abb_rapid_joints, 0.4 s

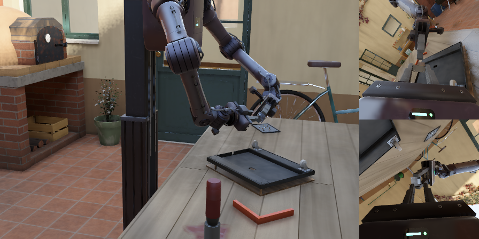R joints 42 52 -118 103 42 15 -99, 367 -33 956, 49 86 -15, -67 48 57, 23. L joints 30 40 -66 78 -41 45 138, 398 14 947, -9 -98 -15, -55 18 -81, 33. Torso joints 878. Base. Camera 531 -1649 1367, -26 93 -26, 96 28 1
T_ROB_R: MoveAbsJ [42.4,52.3,-117.8,102.9,41.6,14.6,-99.0], vmax, fine, tool0;
T_ROB_R: g_MoveTo 22.8;
T_ROB_L: MoveAbsJ [30.0,40.4,-65.7,77.9,-41.5,44.6,137.9], vmax, fine, tool0;
T_ROB_L: g_MoveTo 32.8;
Set_torso [878.1];
Set_base [0.0,0.0,0.0];

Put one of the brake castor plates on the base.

T_ROB_R: MoveAbsJ [41.6,47.6,-115.7,99.4,41.3,12.9,-98.2], vmax, fine, tool0;
T_ROB_R: g_MoveTo 32.8;
T_ROB_L: MoveAbsJ [30.0,40.4,-65.7,78.0,-41.4,44.6,137.9], vmax, fine, tool0;
T_ROB_L: g_MoveTo 0.1;
Set_base [0.1,0.0,0.0];
